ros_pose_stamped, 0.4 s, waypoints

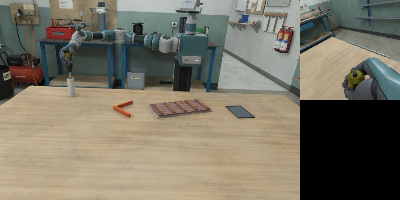R 412 -736 209, 64 39 -66, 50 -87 -4, 0, tips 15 40 121, 24 48 123, 6 50 123, -10 44 55, -22 42 51. Base. Camera 1684 -306 527, -92 2 -38, 1 100 4
pose: {position: {x: 0.4118, y: -0.7357, z: 0.2092}, orientation: {x: -0.883, y: -0.228, z: -0.392, w: 0.122}}
gripper: {position: 0.0000}
thumb: {thumb_x: 0.0147, thumb_y: 0.0398, thumb_z: 0.1215}
index: {index_x: 0.0241, index_y: 0.0483, index_z: 0.1233}
middle: {middle_x: 0.0064, middle_y: 0.0499, middle_z: 0.1233}
ring: {ring_x: -0.0101, ring_y: 0.0438, ring_z: 0.0552}
little: {little_x: -0.0219, little_y: 0.0420, little_z: 0.0510}
base: {forward: 0.0000, left: 0.0000, turn_left: 0.000}

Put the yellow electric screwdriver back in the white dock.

pose: {position: {x: 0.4118, y: -0.7352, z: 0.1990}, orientation: {x: -0.883, y: -0.228, z: -0.391, w: 0.121}}
thumb: {thumb_x: 0.0142, thumb_y: 0.0693, thumb_z: 0.1066}
index: {index_x: 0.0204, index_y: 0.0385, index_z: 0.1190}
middle: {middle_x: 0.0044, middle_y: 0.0341, middle_z: 0.1125}
ring: {ring_x: -0.0100, ring_y: 0.0424, ring_z: 0.0566}
little: {little_x: -0.0212, little_y: 0.0413, little_z: 0.0513}
